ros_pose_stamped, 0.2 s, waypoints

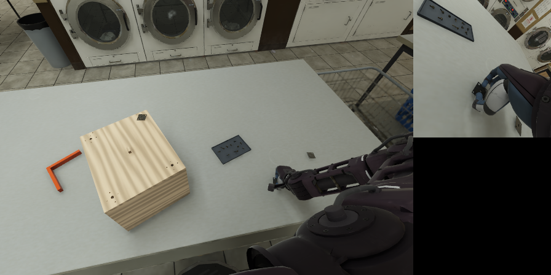R 302 -427 11, 0 0 -100, 84 -54 0, 8, tips 16 25 91, 15 54 92, 5 38 53, -8 36 47, -18 35 43. Base. Head -26 51. Camera 118 -37 708, 56 -27 -78, -44 -90 0
pose: {position: {x: 0.3025, y: -0.4267, z: 0.0106}, orientation: {x: -0.876, y: -0.482, z: 0.000, w: 0.000}}
gripper: {position: 0.0083}
thumb: {thumb_x: 0.0158, thumb_y: 0.0250, thumb_z: 0.0909}
index: {index_x: 0.0146, index_y: 0.0542, index_z: 0.0916}
middle: {middle_x: 0.0051, middle_y: 0.0376, middle_z: 0.0526}
ring: {ring_x: -0.0084, ring_y: 0.0361, ring_z: 0.0470}
little: {little_x: -0.0183, little_y: 0.0352, little_z: 0.0428}
base: {forward: 0.0000, left: 0.0000, turn_left: 0.000}
head: {pan: -0.450, tilt: 0.897}

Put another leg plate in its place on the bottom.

pose: {position: {x: 0.3046, y: -0.4238, z: 0.0158}, orientation: {x: -0.875, y: -0.483, z: 0.000, w: 0.001}}
gripper: {position: 0.0000}
thumb: {thumb_x: 0.0158, thumb_y: 0.0360, thumb_z: 0.0859}
index: {index_x: 0.0163, index_y: 0.0452, index_z: 0.0871}
middle: {middle_x: 0.0051, middle_y: 0.0376, middle_z: 0.0525}
ring: {ring_x: -0.0086, ring_y: 0.0356, ring_z: 0.0472}
little: {little_x: -0.0178, little_y: 0.0344, little_z: 0.0435}
head: {pan: -0.448, tilt: 0.897}
